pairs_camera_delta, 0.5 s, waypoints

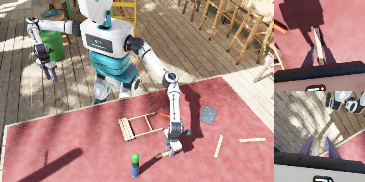R -602 -84 1485, -2 69 72, 89 33 -30, 50. L 200 374 1274, -1 70 72, 34 68 -65, 34. Base. Camera 1186, 1 -69 -72

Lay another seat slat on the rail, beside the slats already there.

R: position x=+0 y=+0 z=+0 | L: position x=+0 y=+0 z=+0 rotation rx=-0.1 ry=+0.0 rz=+0.0 grip=-34 | base forward=+0 left=+0 turn_left=+0.0
